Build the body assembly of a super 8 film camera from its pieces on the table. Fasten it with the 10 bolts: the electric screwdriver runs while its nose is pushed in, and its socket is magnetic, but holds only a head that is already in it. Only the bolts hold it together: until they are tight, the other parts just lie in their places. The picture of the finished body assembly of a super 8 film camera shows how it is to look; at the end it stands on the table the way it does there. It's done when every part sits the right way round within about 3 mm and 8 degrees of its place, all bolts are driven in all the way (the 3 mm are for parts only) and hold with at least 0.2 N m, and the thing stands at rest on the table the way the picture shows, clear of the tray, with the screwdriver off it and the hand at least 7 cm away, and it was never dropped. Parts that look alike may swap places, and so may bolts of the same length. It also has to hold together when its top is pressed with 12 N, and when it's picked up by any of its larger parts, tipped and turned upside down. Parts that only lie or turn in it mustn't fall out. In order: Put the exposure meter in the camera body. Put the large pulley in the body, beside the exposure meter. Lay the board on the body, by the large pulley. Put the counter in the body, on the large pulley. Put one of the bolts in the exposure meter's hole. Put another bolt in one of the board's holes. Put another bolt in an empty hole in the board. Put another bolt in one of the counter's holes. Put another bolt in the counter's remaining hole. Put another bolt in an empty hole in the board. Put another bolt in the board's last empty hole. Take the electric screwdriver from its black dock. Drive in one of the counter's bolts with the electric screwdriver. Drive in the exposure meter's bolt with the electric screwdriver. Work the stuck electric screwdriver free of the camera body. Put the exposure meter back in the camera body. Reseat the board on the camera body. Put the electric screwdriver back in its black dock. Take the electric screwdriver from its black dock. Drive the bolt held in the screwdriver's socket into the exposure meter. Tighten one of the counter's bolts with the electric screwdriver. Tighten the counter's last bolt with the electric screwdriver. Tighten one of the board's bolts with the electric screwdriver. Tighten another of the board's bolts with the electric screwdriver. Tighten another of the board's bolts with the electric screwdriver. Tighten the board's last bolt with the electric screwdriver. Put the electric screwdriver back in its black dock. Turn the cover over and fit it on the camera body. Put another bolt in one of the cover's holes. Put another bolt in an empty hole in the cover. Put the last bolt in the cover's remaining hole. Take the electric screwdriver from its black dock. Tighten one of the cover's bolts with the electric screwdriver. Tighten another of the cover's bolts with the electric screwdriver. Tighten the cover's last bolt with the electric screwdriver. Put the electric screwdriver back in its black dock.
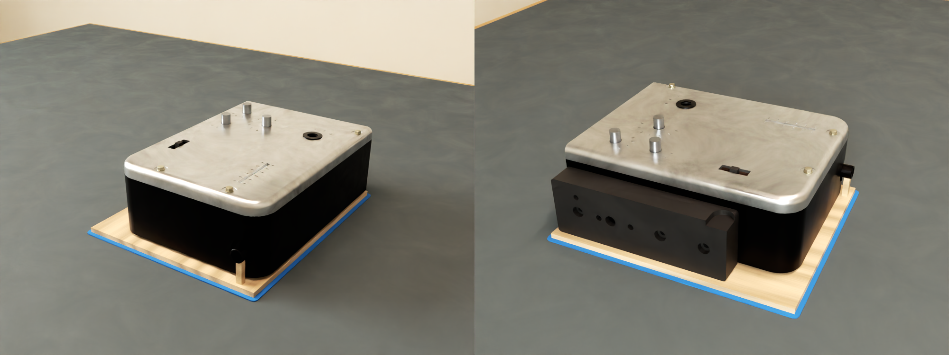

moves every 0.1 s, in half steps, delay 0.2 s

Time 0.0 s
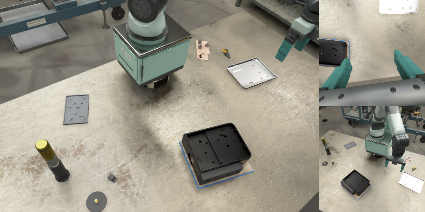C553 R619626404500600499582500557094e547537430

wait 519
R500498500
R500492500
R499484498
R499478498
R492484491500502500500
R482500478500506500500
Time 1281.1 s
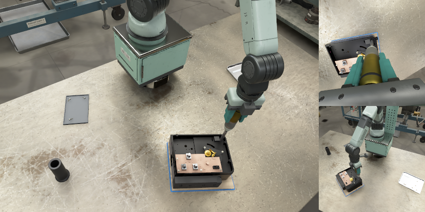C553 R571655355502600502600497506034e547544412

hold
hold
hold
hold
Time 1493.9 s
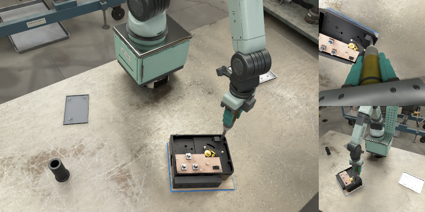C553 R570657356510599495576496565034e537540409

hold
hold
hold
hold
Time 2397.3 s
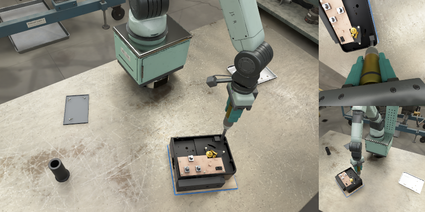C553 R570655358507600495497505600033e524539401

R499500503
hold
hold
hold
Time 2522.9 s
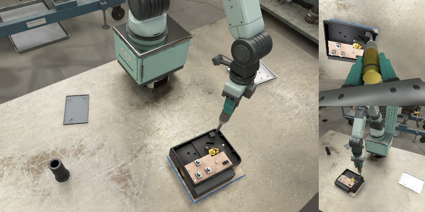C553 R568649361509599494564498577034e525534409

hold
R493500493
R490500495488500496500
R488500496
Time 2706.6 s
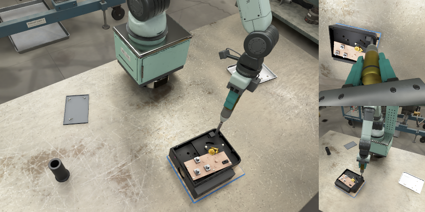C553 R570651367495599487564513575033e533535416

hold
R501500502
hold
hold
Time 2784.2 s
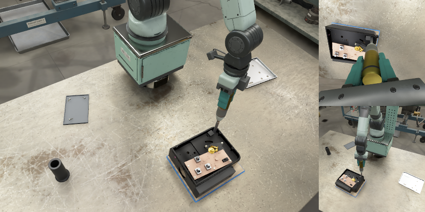C553 R565651367507599489564504577033e525532415

R494502499
hold
hold
R496506500
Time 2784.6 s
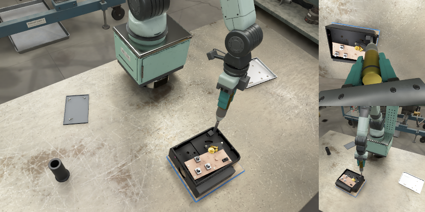C553 R565651367507599488564504577033e524532415

R494506499
R496502500
hold
hold
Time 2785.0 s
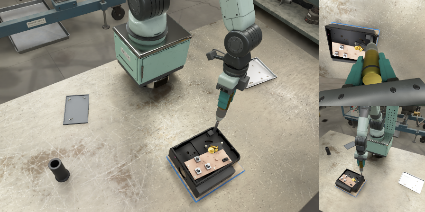C553 R565651367508599488564504577033e524532415

hold
hold
hold
hold
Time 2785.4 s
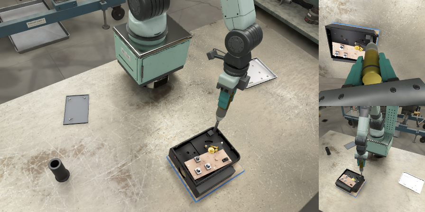C553 R565650368507599488564505577033e525532415

hold
R495504503499500498500
R495504510497500499500
R494502513496500500500
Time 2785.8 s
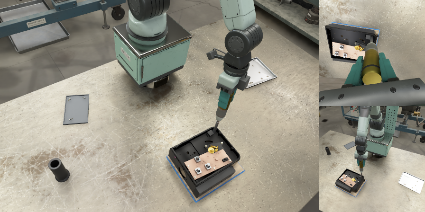C553 R565650368508599487564505577033e524531415

hold
hold
R491502501506500499500
R491502501507500500500
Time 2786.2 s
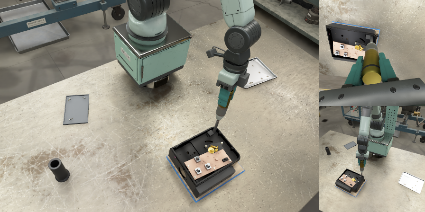C553 R565650369508599485564507577033e525531418

R491502501509500499500
R491502501509500499500
hold
R492502505504500500500
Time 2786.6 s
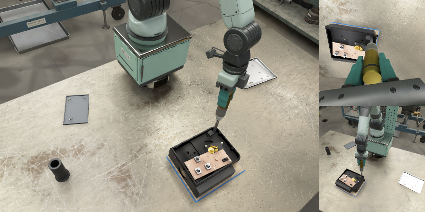C553 R565650368508599487564505577033e524531416

R492502510502502499500
R494504513500502500500
R492504514497500499500
R490504511
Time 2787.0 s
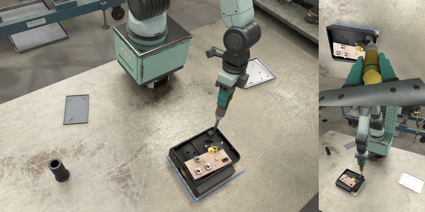C553 R565650369507599486565506576033e524531416

hold
R495502503504500500500
R494500499509500499500
R494500494509500499500
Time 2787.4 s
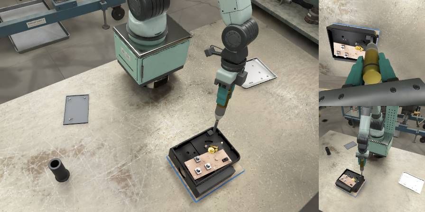C553 R564649370508598484565507576033e524530418

R496500493512500500500
R496500493
hold
R494500501503500498500
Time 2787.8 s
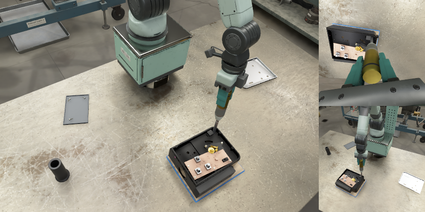C553 R564649368508599489564504576033e523531416

R495502508501498497500
R495502508499500498500
hold
R495500503
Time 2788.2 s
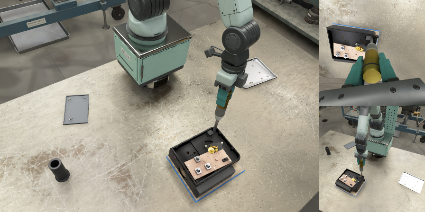C553 R564649369508599487564505577033e523530417

R497502502
R496500500
hold
hold
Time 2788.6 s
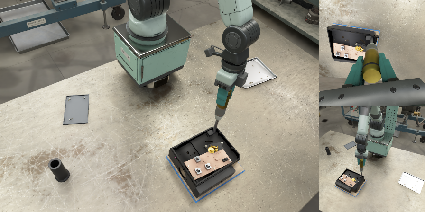C553 R564649369508599487564505577033e523530417

hold
hold
hold
hold
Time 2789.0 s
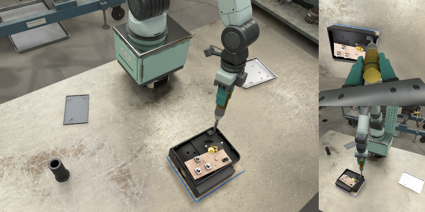C553 R563649369508599487564504577033e522530417

hold
hold
hold
hold
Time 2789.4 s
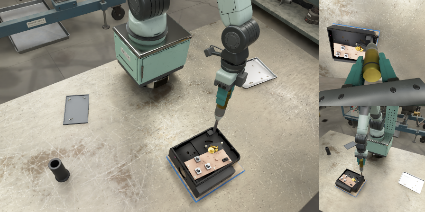C553 R563649369508599487564505577033e522530417

hold
hold
hold
hold
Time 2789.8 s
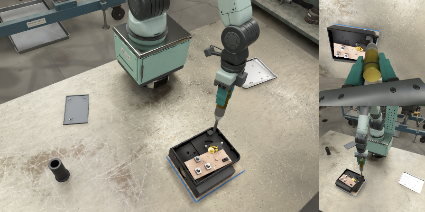C553 R563648369508599487564504577033e522530417

hold
hold
hold
hold
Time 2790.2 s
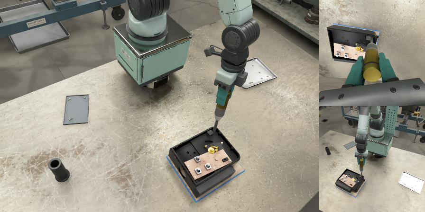C553 R563648369508599488564504577033e522530417

hold
R502502499504502500500
R505498497507500503500
R508502497505500504500
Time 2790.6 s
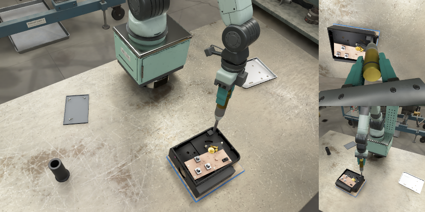C553 R563648369508599488564504577033e522530417

R507500496507500503500
hold
hold
R497504502
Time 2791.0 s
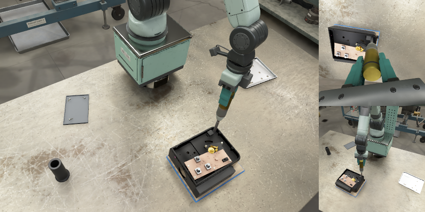C553 R565648368503599490564505577033e524531416

R497502502
hold
hold
hold
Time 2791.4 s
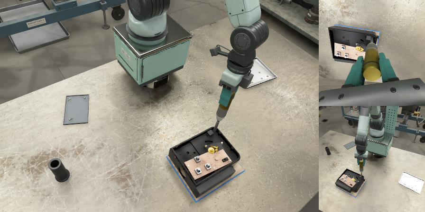C553 R565648368503599490564505577033e525531416

R497504502503500498514
R499504503502500499509
hold
hold
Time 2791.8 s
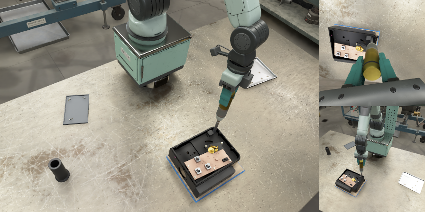C553 R565648368504599490564505577033e525531416

hold
R500500500
R500500500502500499500
hold
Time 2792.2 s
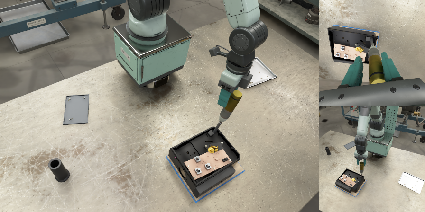C553 R565648368504600491564504577042e524531416

hold
hold
hold
hold
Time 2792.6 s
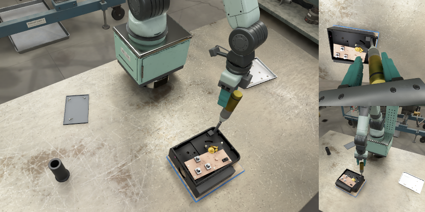C553 R565648368504600492564504577042e524531415

hold
hold
hold
hold
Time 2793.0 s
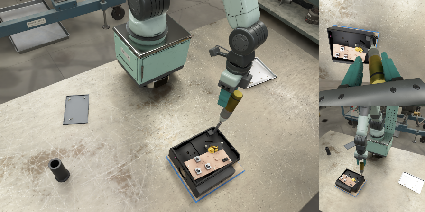C553 R565648368505600492564504577042e524531415

hold
hold
hold
hold
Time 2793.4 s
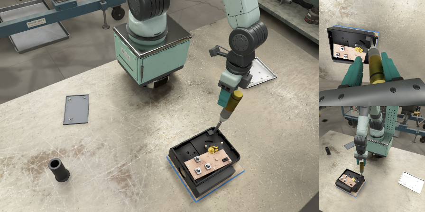C553 R565648368505600492564504577042e524531415

hold
hold
hold
hold
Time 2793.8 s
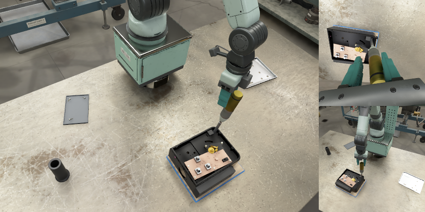C553 R565648368505600492564504577042e524531415

hold
hold
hold
hold
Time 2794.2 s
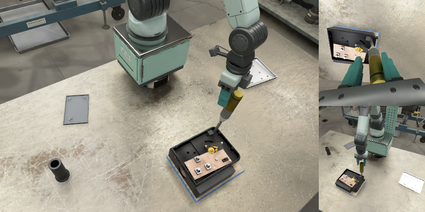C553 R565648368505600492564504577042e524531415

hold
hold
hold
hold
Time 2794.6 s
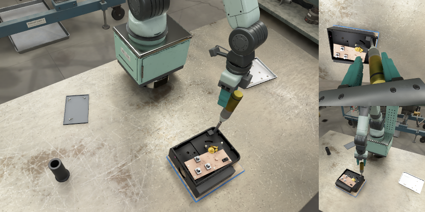C553 R565648368505600492564504577042e524531415

hold
hold
hold
hold
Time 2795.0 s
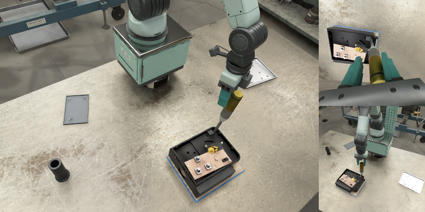C553 R565648368505600492564504577042e524531415

hold
hold
hold
hold
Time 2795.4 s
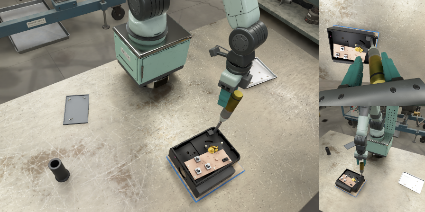C553 R565648368505600492564504577042e524531415

hold
hold
hold
hold
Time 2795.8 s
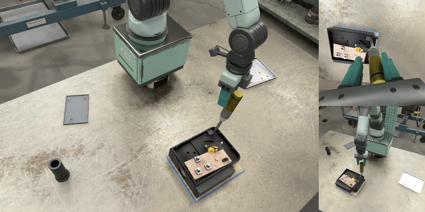C553 R565648368504600492564504577042e524531415

hold
hold
hold
hold
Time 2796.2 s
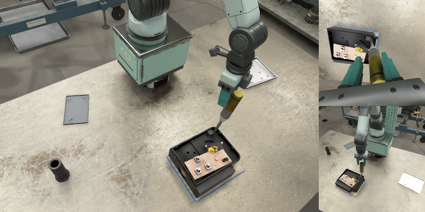C553 R565648368505600492564504577042e524531415

hold
hold
hold
hold
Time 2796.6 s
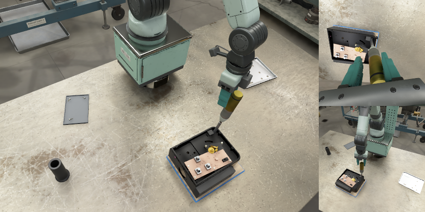C553 R565648368505600492564504577042e524531415

hold
hold
hold
hold
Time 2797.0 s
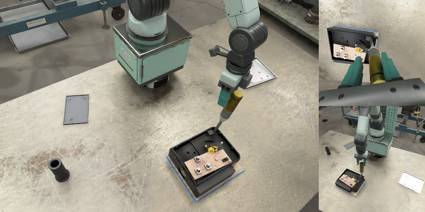C553 R565648368505600492564504577042e524531415

hold
hold
hold
hold
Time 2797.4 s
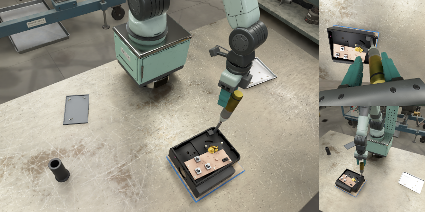C553 R565648368505600492564504577042e524531415

hold
hold
hold
hold
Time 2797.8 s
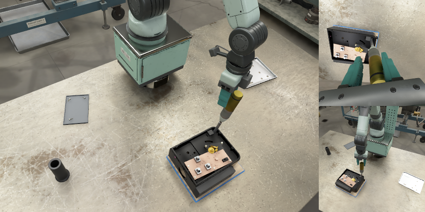C553 R565648368505600492564504577042e524531415

hold
hold
hold
hold
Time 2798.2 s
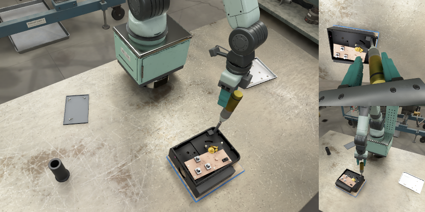C553 R565648368505600492564504577042e524531415

hold
hold
hold
hold
